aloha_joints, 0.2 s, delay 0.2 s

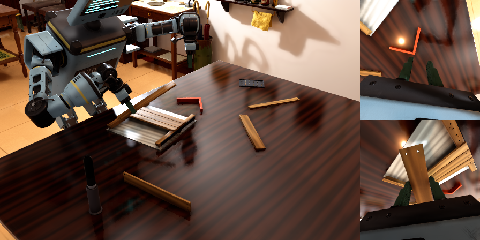R joints 93 38 -57 121 75 -87 10, 473 -86 140, 18 41 -89, -89 45 2, 43. L joints 123 71 -75 117 -81 105 -87, 432 361 213, 0 1 -100, -71 70 1, 33. Torso joints 351. Base. Camera 1610 -1023 920, -58 64 -50, 74 67 0
[2.153, 1.235, -1.306, 2.040, -1.421, 1.839, -1.526, 0.30, 1.631, 0.660, -0.988, 2.104, 1.308, -1.521, 0.179, 0.39, 0.351, 0.000, 0.000, 0.000]

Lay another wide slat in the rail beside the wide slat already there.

[2.152, 1.235, -1.305, 2.040, -1.421, 1.839, -1.527, 0.30, 1.656, 0.581, -1.013, 2.090, 1.314, -1.636, 0.505, 0.35, 0.351, 0.000, 0.000, 0.000]
